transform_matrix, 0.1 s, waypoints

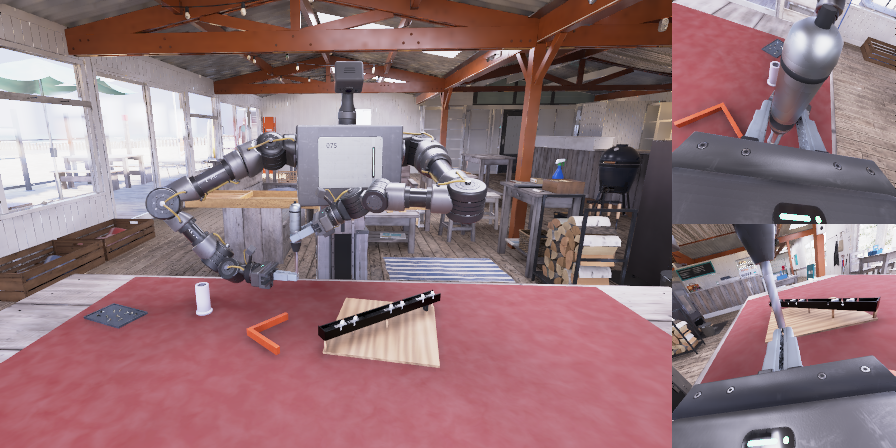R 283 -197 96, 34 94 -1, 94 -34 0, 2. L 286 -190 227, -7 -87 -48, -100 8 0, 35. Base. Camera 1359 -188 527, -96 11 -24, 11 99 0
right matrix: 0.002 0.939 0.344 0.283 0.009 -0.344 0.939 -0.197 1.000 0.002 -0.009 0.096; gripper: 0.002
left matrix: -0.041 -0.997 -0.072 0.286 -0.477 0.083 -0.875 -0.190 0.878 -0.002 -0.479 0.227; gripper: 0.035
base: 0.000 0.000 0.000

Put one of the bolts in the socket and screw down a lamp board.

right matrix: -0.002 0.939 0.343 0.283 -0.001 -0.343 0.939 -0.197 1.000 0.002 0.002 0.092; gripper: 0.005
left matrix: -0.037 -0.997 -0.066 0.286 -0.479 0.075 -0.875 -0.190 0.877 -0.001 -0.480 0.224; gripper: 0.000
